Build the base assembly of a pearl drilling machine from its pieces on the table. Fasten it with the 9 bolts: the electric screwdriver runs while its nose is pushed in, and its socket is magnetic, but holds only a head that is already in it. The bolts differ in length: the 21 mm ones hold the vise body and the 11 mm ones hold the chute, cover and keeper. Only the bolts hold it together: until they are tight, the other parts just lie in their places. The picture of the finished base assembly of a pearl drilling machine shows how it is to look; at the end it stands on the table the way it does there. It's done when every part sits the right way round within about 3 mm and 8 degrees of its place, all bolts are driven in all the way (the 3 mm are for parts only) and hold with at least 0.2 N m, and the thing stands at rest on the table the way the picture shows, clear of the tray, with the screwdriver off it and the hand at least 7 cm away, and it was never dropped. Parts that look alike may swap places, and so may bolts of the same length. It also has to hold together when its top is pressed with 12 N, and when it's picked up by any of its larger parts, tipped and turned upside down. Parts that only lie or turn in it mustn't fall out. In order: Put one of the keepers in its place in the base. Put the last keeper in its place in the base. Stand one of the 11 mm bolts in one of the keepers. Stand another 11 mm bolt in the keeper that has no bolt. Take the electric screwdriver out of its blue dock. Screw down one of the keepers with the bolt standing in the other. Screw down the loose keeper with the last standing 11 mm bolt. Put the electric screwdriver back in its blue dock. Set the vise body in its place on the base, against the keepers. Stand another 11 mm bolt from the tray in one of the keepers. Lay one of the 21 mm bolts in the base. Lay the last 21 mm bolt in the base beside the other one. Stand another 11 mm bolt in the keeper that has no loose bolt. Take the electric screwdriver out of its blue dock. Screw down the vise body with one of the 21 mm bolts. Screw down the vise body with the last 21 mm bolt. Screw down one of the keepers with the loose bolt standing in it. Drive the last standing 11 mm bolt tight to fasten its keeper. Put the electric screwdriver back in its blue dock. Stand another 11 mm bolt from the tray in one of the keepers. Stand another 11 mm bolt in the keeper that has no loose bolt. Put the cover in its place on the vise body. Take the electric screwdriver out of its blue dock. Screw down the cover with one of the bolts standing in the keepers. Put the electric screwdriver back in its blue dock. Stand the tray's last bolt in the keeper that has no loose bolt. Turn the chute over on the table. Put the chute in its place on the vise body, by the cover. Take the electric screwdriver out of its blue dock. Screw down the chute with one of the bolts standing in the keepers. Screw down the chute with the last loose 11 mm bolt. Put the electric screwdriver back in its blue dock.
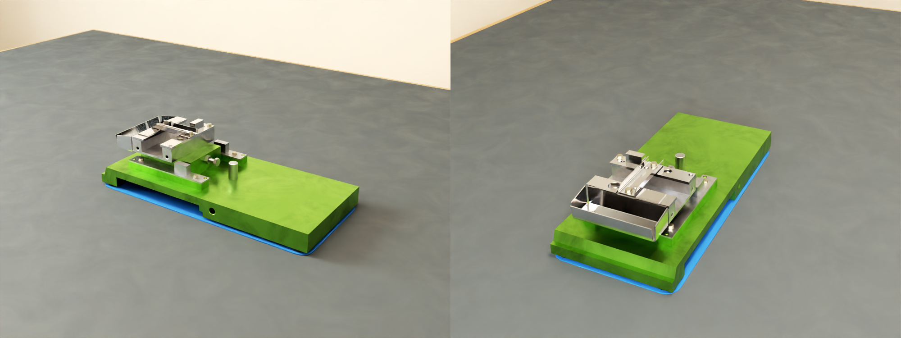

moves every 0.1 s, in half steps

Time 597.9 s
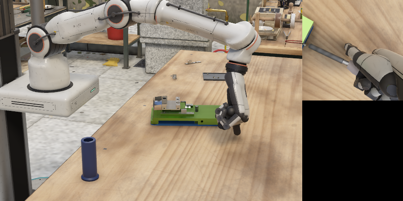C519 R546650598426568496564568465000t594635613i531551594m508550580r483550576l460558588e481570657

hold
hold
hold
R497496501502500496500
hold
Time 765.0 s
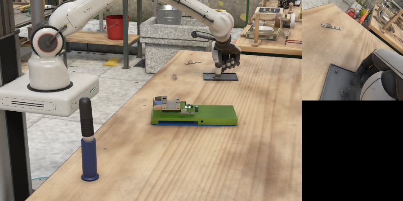C519 R579661769500600499534501594001t524550655i526583657m509561605r486557594l470556585e481554715

R496502498
R496502498
R498504499
R498506499
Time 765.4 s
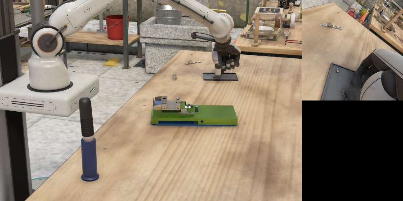C519 R579663770500600499534501594001t524550655i526583657m509561605r486557594l470556585e481554715

R498504499
R498496499
hold
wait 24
R496498498t500504500i500497500
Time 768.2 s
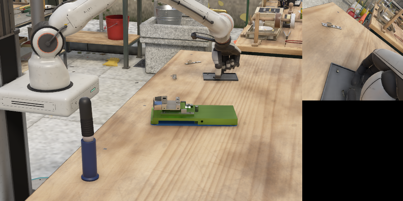C519 R579663770500600499534501594001t524550655i526583657m509561605r486557594l470556585e481554715

Rt500506500i500495500
Ri500495500
Rt500504500i500495500
Rt500503500i501495500
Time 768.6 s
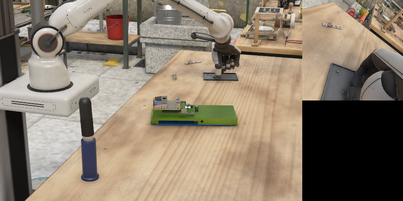C519 R579663770500600499534500594000t524556655i526578657m509561605r486557594l470556585e481554715

Rt500504500
Rt500501499i500498499m500501500r500500499l501500499
Rt501504497i501495497m500501497r500501497l501500497
Rt501506496i501493496m500499495r500500496l501500496
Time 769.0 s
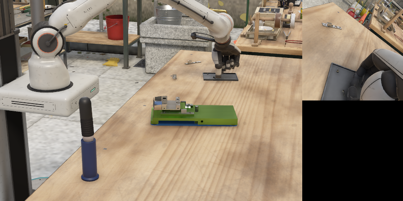C519 R579663770500600499534501594000t524558655i527575656m509562604r486557593l470556584e481554715

Ri501494497m500500495r500500496l501501496
Rm500500495r500500496l501501496
Rm500500495r500500496l501501497
Rm500500496r500501496l500501497
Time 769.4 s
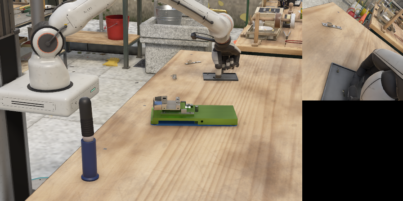C519 R579663770500600499534501594000t524558654i527574656m509562597r486557587l470557578e481554715

Rm500500496r499501496l500500497
Rm500500496r499501496l500501497
Rm500500496r499501496l500501497
Rm500501497l500501497
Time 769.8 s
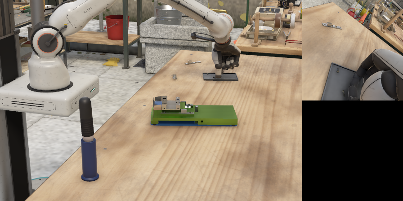C519 R579663770500600499534501594000t524558654i527574656m510562592r486558582l469558575e481554715

R498490499m500501497r500502498l500501498
R498478499m500502498r500502498
R500470500
R500472500r499502499
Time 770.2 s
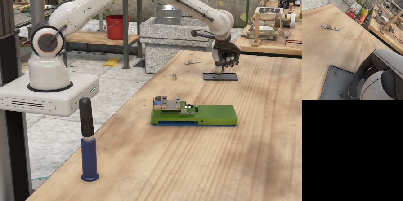C519 R579659770501600499534500594000t524558654i527574656m510564589r486560580l469559573e480553715

R498482499
R498490499
hold
hold
hold
